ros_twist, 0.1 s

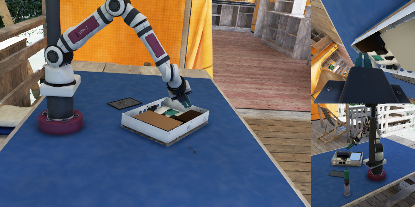R 502 12 116, 41 60 -69, -88 7 -46, 6. Camera 283 -1167 557, 7 93 -35, 100 -5 8

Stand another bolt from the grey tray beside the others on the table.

twist: {linear: {x: 0.030, y: -0.175, z: -0.027}, angular: {x: 0.61, y: 0.28, z: -0.87}}
gripper: {position: 0.005}
